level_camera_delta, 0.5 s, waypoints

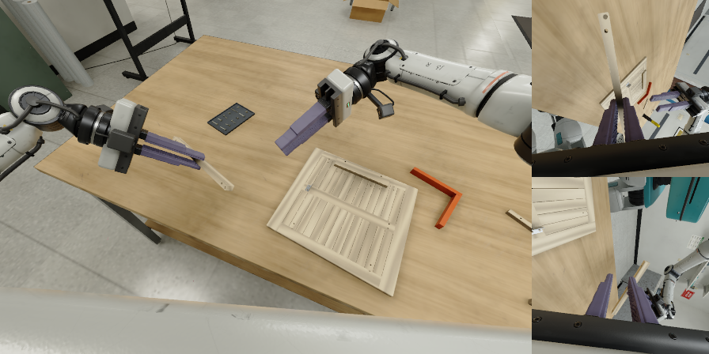R 41 353 331, -75 48 -46, -33 -87 -38, 30. L -153 377 310, 82 57 5, 43 -68 60, 11. Base. Head 4 55. Camera 531, 0 82 57, 100 0 0

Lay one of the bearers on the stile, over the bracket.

R465452500459504537500 L569450459547509460489 B500500500 E499500
